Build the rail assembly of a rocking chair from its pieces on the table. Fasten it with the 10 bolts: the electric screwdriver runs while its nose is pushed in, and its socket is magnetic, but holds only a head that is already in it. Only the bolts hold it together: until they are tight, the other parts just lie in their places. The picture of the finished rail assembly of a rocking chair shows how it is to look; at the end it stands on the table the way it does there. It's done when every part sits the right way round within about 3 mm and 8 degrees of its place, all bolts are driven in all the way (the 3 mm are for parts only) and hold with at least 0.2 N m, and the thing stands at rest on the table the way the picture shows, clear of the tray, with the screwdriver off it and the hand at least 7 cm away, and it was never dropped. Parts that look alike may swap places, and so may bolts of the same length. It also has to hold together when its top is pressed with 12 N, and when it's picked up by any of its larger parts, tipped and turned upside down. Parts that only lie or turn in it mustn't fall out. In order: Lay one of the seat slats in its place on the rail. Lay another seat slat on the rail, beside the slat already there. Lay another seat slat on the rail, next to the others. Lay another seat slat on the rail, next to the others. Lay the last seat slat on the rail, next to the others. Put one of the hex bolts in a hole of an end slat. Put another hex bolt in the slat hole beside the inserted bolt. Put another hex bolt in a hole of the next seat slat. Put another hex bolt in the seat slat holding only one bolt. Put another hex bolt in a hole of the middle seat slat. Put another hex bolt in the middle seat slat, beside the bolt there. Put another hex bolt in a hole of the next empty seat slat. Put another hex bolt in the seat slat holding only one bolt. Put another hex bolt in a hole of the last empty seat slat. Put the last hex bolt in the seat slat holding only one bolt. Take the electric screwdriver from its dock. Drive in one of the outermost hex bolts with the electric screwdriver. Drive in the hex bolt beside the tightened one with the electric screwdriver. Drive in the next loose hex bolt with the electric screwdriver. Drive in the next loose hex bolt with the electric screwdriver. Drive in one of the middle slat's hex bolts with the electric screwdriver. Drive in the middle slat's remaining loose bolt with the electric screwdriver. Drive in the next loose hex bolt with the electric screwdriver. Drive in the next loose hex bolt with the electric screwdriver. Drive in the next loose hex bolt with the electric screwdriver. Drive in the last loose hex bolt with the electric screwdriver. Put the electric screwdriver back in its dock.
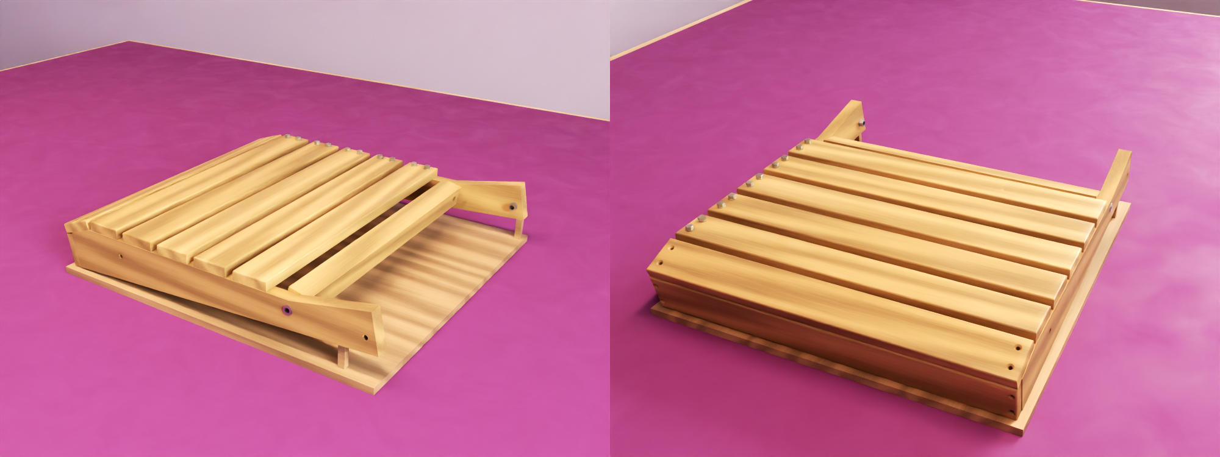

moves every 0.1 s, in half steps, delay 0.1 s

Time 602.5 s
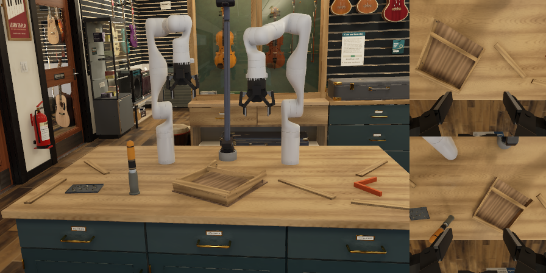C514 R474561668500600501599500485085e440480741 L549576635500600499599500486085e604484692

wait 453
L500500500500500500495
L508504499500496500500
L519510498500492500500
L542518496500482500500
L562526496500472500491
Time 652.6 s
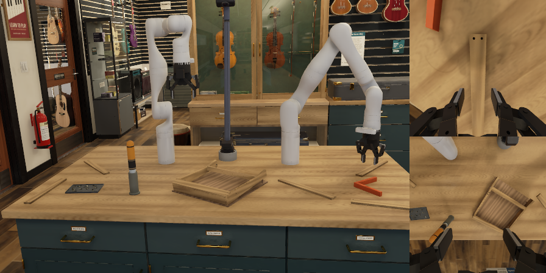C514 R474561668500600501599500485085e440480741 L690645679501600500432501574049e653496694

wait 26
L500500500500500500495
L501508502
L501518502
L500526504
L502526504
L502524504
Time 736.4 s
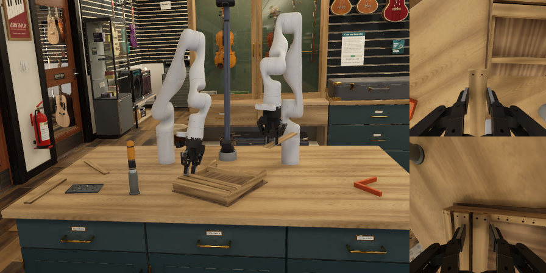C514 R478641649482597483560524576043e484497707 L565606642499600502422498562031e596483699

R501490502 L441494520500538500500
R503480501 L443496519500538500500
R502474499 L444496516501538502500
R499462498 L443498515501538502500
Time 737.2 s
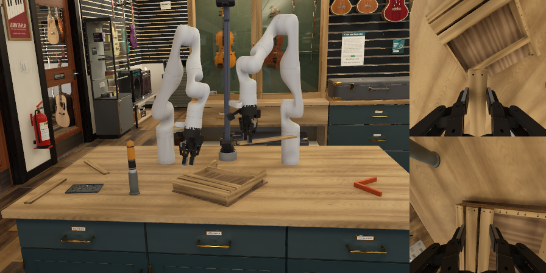C514 R475625646482597484556524579043e473490714 L539604649499600502472497596031e589485694

R447414451505482502500 L440508512500538500500
R446416452505480502500 L441510509500538500500
R440420450505478502500 L440514507499538503500e464514479
R436424450505478502500 L440518507499538503500
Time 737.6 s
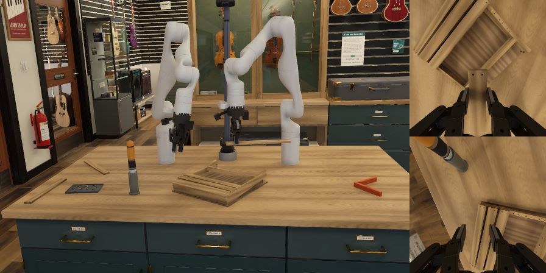C514 R465609638483597485546521586043e465487715 L528606651499600502496498600031e584487689

R430432452507476501500 L438524508499538503500
R426438452507474501500 L439530510500538500500
R422444452508472503500e451502469 L438534508498538501500
R417450452508472503506e436504465 L437538506499538503500
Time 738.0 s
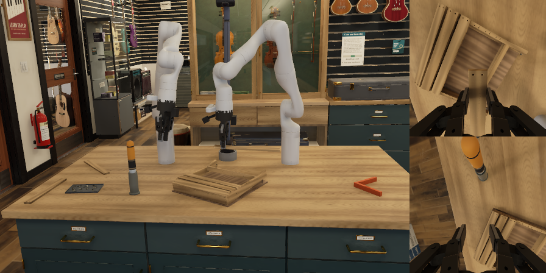C514 R451594628485598486530518594043e458486712 L515611652499600502524498597031e576491684

R409458453507470501500e430508461 L437548502499538503500
R403468456507468501500e427512460 L436556500499538503500
R401478459507466501500e421516461 L439558501498538501500
R399484464507466501500e417518462 L445554500498532501500
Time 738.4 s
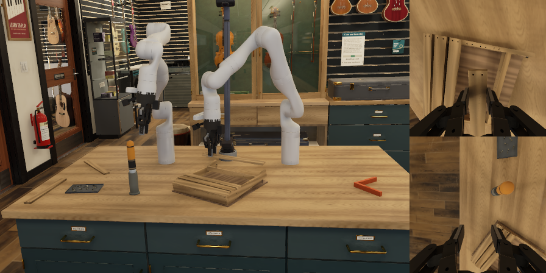C514 R430584618487598489505512599049e439489702 L500622653498600502553499585031e562501674

R400490472506466499500e416520470 L461546502498522501500
R403494480506468499500e423520475 L477540502499514503500
R406500485504468500500 L488530499
R407504489504468500500 L497526499500502500500
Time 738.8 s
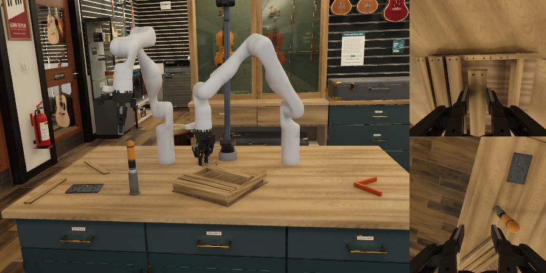C514 R411582613489599490483508598049e427492698 L493631653498600502565500576031e557506671

R408506495504468500500 L499516498
R407508498506468499500
R407510502506468499500
R406518505504468500500
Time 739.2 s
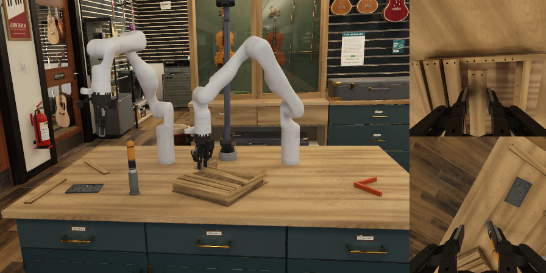C514 R392583612491599492460504592049e416497693 L492635653498600502566500575031e555508669

R406522509504468500500
R404526515504466500500
R404530521504466498500
R405536527504468498500e435528507
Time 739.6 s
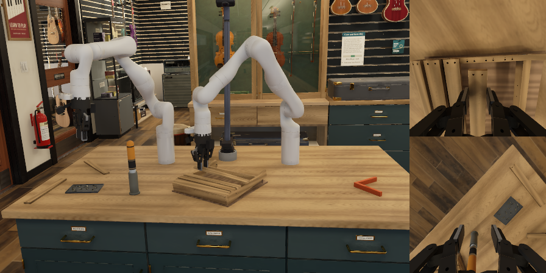C514 R371587614493600494439501579049e404502691 L492634653498600502566500575031e555508669

R407546533504468498500
R411552536504470498500
R413558537504472498500
R420566538502472499500
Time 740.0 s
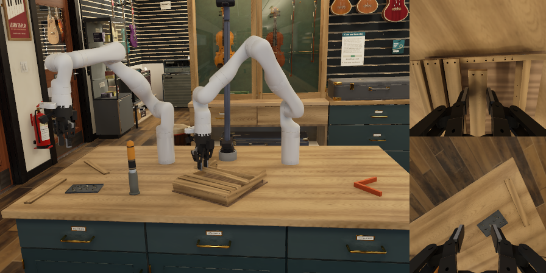C514 R349598622497600496420499561049e388511692 L492634653497600502566500575031e555508669

R426570540502474499500
R428574541502476499500
R430578540502478499500
R435580540502478499500
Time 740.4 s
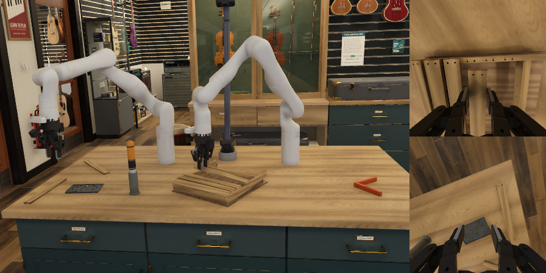C514 R335611629498600497411499546049e380516694 L492634653497600502566500575031e555508669

R443580539502480499500
R447584539502482499500
R447584539500482500500
R451582537500484500500e454544519
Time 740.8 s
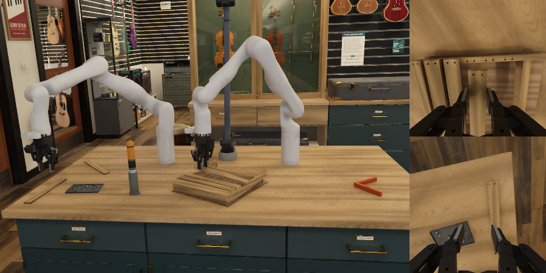C514 R322628637499600499405500532049e370524696 L492634653498600502566500575031e555508669

R456574533500484500500
R465556524500488500500
R477536517500494500500
R490514507501498502500
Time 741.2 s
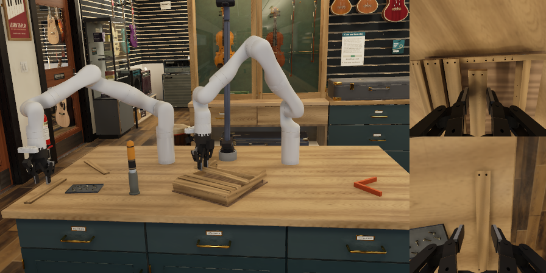C514 R313643644500600499402501521049e361534699 L492634653498600502566500575031e555508669

hold
R500502500
hold
hold
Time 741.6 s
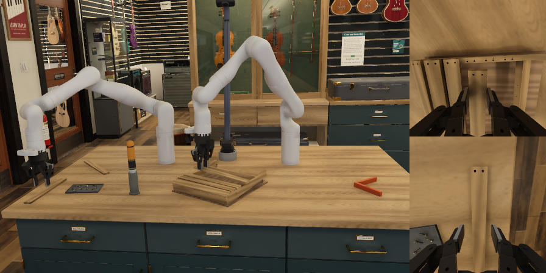C514 R312645645500600500402500521049e360535699 L492634653498600502566500575031e555508669

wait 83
R499504498500498500495 L500502500
R497514497 L495506504
R498526496 L491510509
R499530498 L488510512
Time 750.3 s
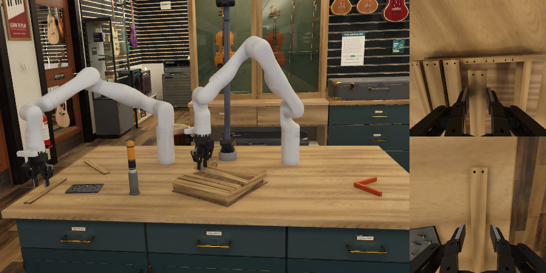C514 R311647645500600500402500520043e360536699 L491635653498600502566500575031e555508669

R499526498 L488510512
R497520499 L488510512
R499518498 L489508509
R499512498 L495508502
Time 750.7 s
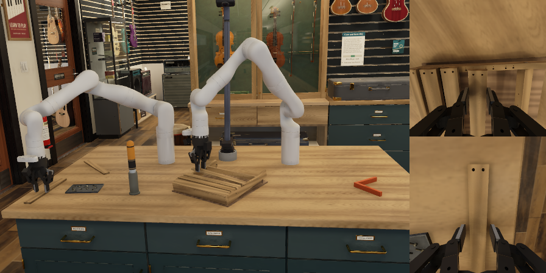C514 R311653645500600500402500520044e359539698 L489637656498600502566500575031e552510670

R500504500500500500478 L498510501
L500512500
L500510500
L500508500
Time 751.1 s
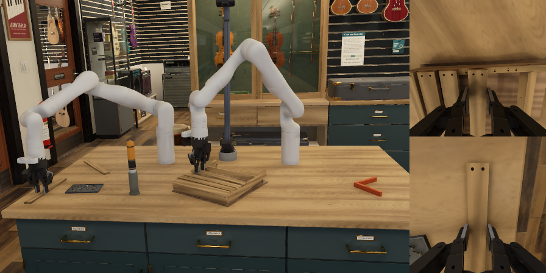C514 R311654644500600500402500520031e358540698 L488640656498600501566500575031e550511670

L500506500503502501500
hold
hold
hold
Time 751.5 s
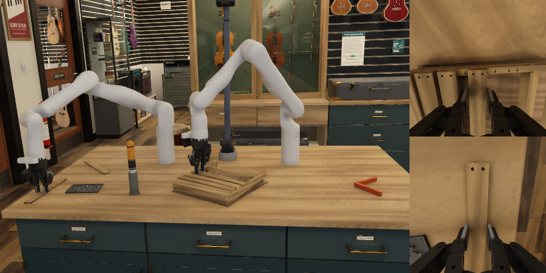C514 R311654645500600500402500520031e358540698 L489640656498600502567500575031e550512669

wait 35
L502500499
hold
hold
L500500500
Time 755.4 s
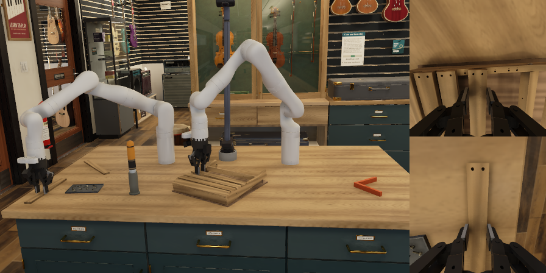C514 R311654644500600500402500520031e358540698 L489640656498600502567500575031e550511669

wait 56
L501500502
L501500502500500500515
L502502504500500500512
hold
hold
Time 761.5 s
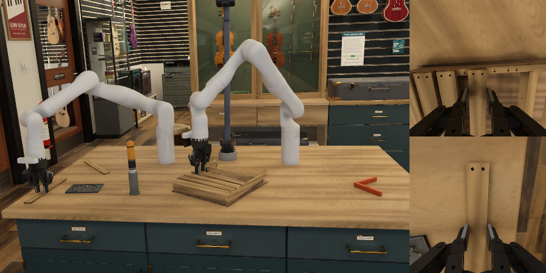C514 R311654645500600500402500520031e358540698 L489640656498600502567500574034e550511669

hold
hold
hold
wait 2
R500492500 L500500500498498501500
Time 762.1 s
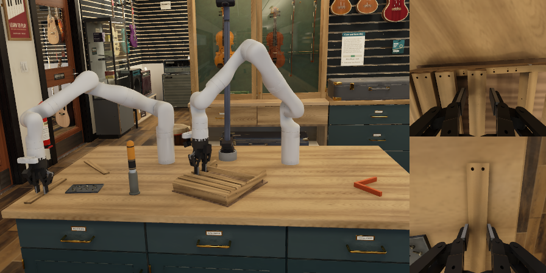C514 R311654644500600500402500520031e358540698 L489641656498600502567500575043e550511669

R500480500 L498498501495498504500
R503454501 L495498504491496509500
R506430504499498498500 L493496510483494512500
R520414515499496494500 L492496512481494515500
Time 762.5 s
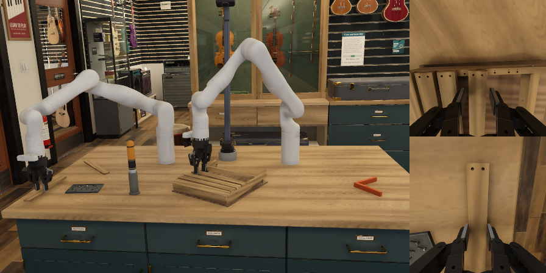C514 R311647645500600500402500520031e360535699 L488640657494600497565506576043e551508674

R534410531498492490500 L492494512481494515500
R546410539497490488500 L494494507484494514500
R551408541499488487500 L493496510489496509500
R556410541499486487500 L494496501494498505500
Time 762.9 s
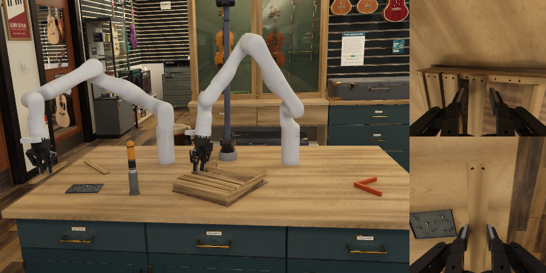C514 R317631650505600498401505515031e363525706 L487640659485598486561520577043e551503682

R554412542499488487500e521450552 L491500495
R552414543498488486500 L489500490498500501500
R556418541497486484500 L488502488
R560420541497486484500 L491500489
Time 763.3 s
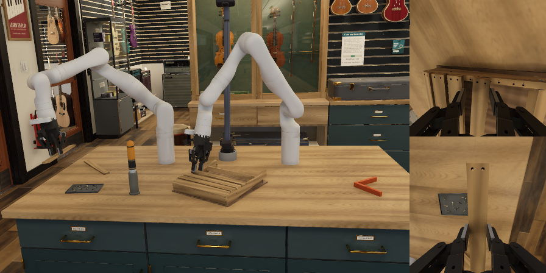C514 R330610659514599497401515504031e370511719 L485639658483597483559524577043e549503684

R564424541497484484500 L492500488
R566422540494484483500 L494500492
R569420541494484483500 L495502494
R574424539494484481500
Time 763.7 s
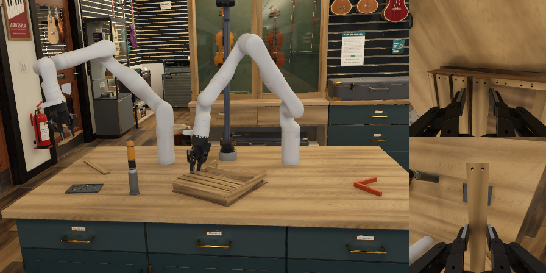C514 R342596666524597496403523494031e376505726 L483639656483597483559524577043e549504683

R580430537494482481500
R580434537491482480500
R581434534491482480500 L500498500
R583436533490482478500 L501492502
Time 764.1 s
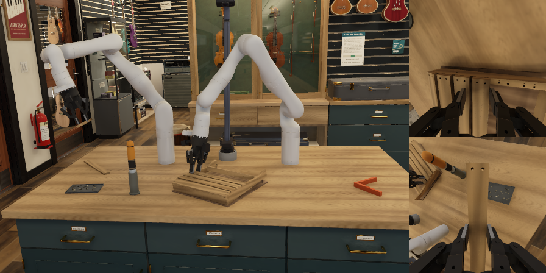C514 R358581674536593494408534480031e384497735 L483639655483597483559524577043e549504683

R591442532488480479500 L501484502
R592446529486480478500e532480538 L501476502
R596448523485478476500 L500470500
R598452522485480476500 L504452500501498502500
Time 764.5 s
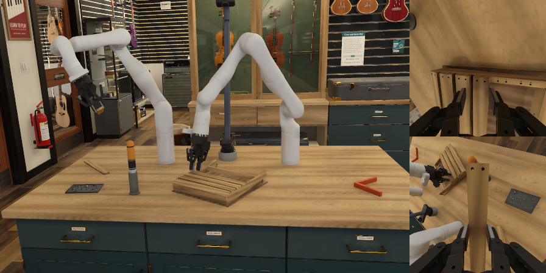C514 R377568680549587492417543465031e392492743 L483637656483597483559524577043e551503683

R601454520483480477500 L513430501501496502500
R601456516482480475500 L523408498502494504500
R603458509482480475500 L529402502504492505500
R604460502480480476500 L539398498505490506500
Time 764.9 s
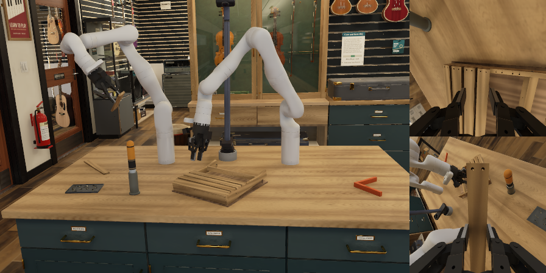C514 R400558684565575490433551446031e403487749 L487620656481597483556525579043e564494688

R605464495478482475500e532490517 L541396499507488510506
R604466488476484476500 L543396494509486516500
R603468485476484476500 L543398489512488521500
R596472479477484478500 L539410485511488526500
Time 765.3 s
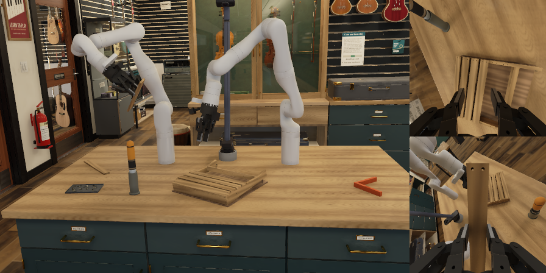C514 R420551683576564489447551432031e409485751 L494601655475596484548526584049e579487693

R585478475479488479500 L534428487512490527500
R580484473480490480500 L530442489514492527500
R578490469481492482500 L527446486514494527500
R577494468479492483500 L524450485515494528500e547494523
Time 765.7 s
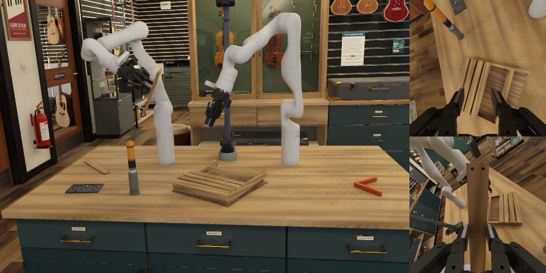C514 R439546678586550488462546420031e413484751 L502585653459590489536527589049e596482701

R577498466479492483500e482504495 L523454483515494528500
R578504463479494483500 L523458483515496528500e541498508
R580510462479494483500 L521460484514496531500e539500500
R580518458477496484500 L520462482515496533500e542502490
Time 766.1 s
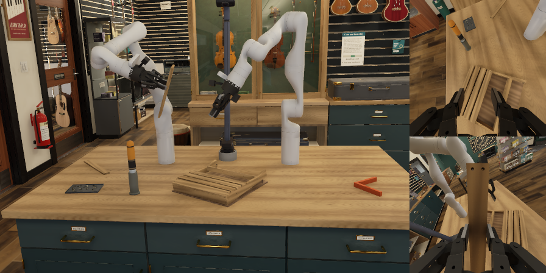C514 R456546670592538488472538412031e409485749 L507575650442581495528525593049e605481706

R579526451477496482500 L517460479516496535500
R582534448477496482500 L514464478518498536500
R585540445477498482500 L512468477519500538500e547514448
R580548444477500484500 L512472477520500539500
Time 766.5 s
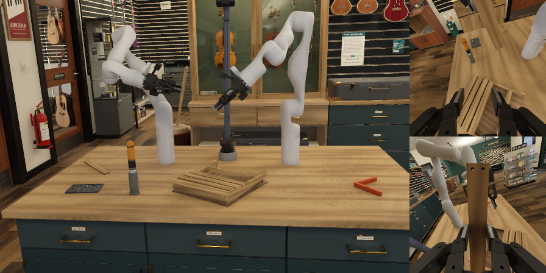C514 R473551660596524488481526405031e395490739 L510567647425566501520521596049e612482704

R572554446480500485500 L514476476518500540500
R565562445481500487500 L515480474518500540500
R562570442482500488500 L513484475518500540500
R559572445484502489500 L511488475517500538500
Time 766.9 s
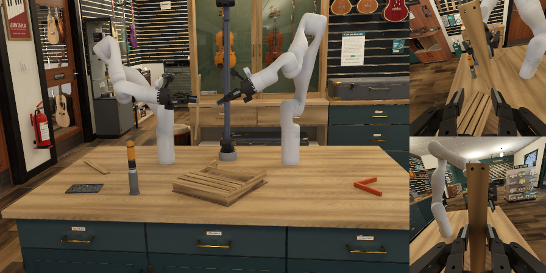C514 R489561648599510487486512402031e379505716 L513562642410543508515513598049e623486691

R556566449484502489500 L510492478517502538500
R544552461488502492500 L511496480516502537500
R527534473493500494500 L510500478516502535500
R516516486 L506500484512502527500
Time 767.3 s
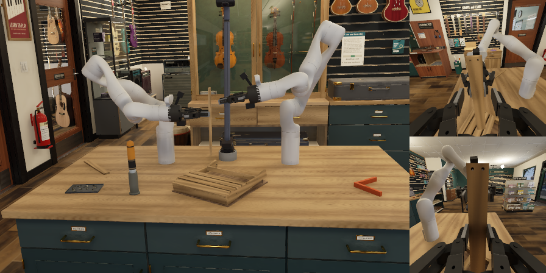C514 R501574638599500487487502401031e371529689 L515560637402514513513504599049e639502667

R506506493 L504502489508502518500
L501500497505502511500
hold
hold
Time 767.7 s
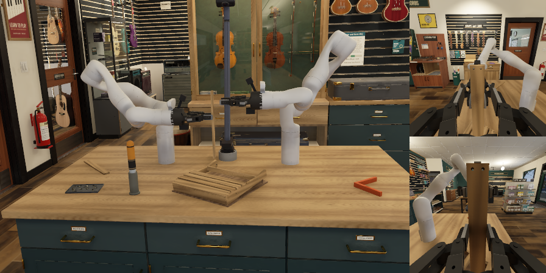C514 R502576636599499487487501401031e371530688 L515560635401501514514501599049e643509660

L500500500
hold
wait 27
L496500500500500500495
L487500501
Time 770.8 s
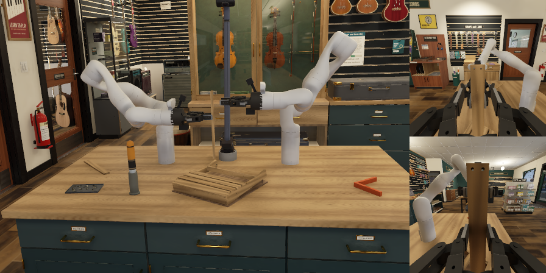C514 R502576636599499487487501401031e371530688 L515560635401501514514501599049e643509660

L477500504
L472500506502498499505
L471500504
L476500504
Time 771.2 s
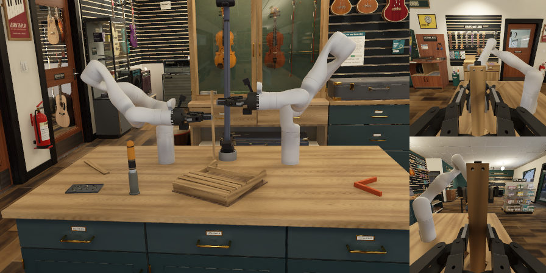C514 R502576636599499487487501401031e371530688 L511561636401501514514500599044e640509658

L483498501
L489500500
L492500501
hold
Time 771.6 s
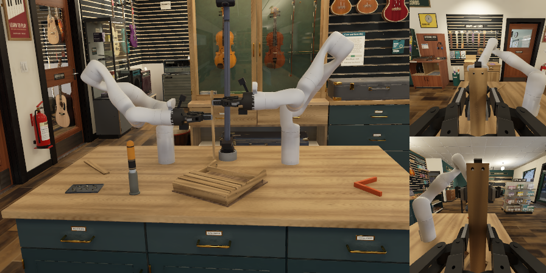C514 R502576636599499487487501401031e371530688 L507561636401501513513500599044e638509657

hold
L502500499500500500478
hold
hold
hold
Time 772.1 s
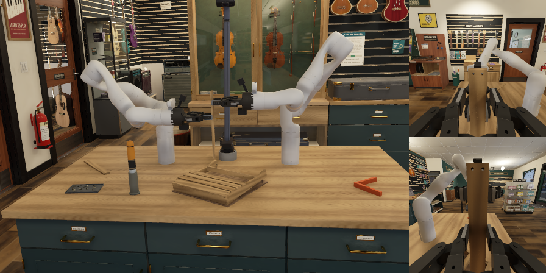C514 R502576636599499486486501401031e371530688 L507561636401501513513500599032e638509657

hold
hold
hold
hold
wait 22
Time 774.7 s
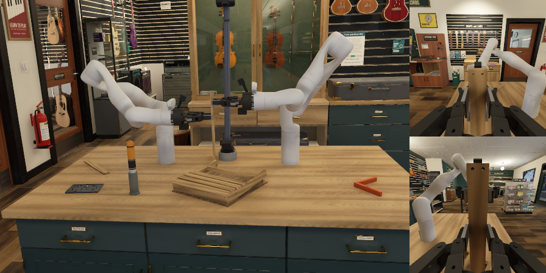C514 R502576636599499486486501401031e371530688 L507561636401501513513500599031e638509657

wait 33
R500500500500500500518
hold
hold
hold
hold
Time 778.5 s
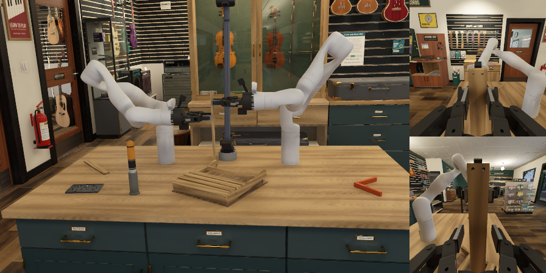C514 R502576636599499487487501401049e371530688 L507561636401501513513500599031e638509657

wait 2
R491500500
R477500502
R450504507501502502500 L509498500
R429508517502500505500 L519498498499500498500
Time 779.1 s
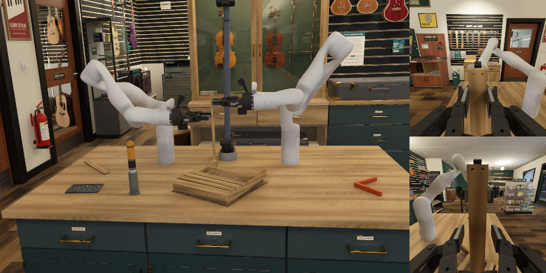C514 R500576636599499486486501401049e370529690 L507561636401501513513500599031e638509657

R414520528508500512500 L511500495494500492500
R411534542513500520500 L490500493489502481500
R411544551518500525500 L469502494485504472500
R412548553519502527500 L458508495483502466500
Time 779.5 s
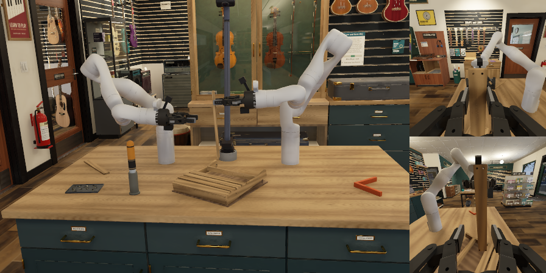C514 R483580642599508485485506401049e368521704 L508560635401508514514503599031e637505661

R412548553519502529500 L456518500483502466500
R413546554519502529500 L460524503481502467500
R413544554519502529500 L464532503482504464500
R412546557519504529500 L468538508482506464500
